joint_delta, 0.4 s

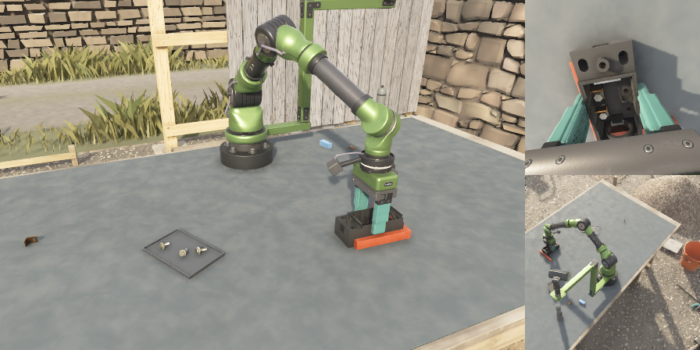R joints 5 50 26 77 -42 69 -80, 509 98 40, 0 0 -100, -100 6 0, 60. Camera 1104 -386 493, -84 33 -43, 37 93 -1

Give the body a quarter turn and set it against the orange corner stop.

R500489501494501519494490
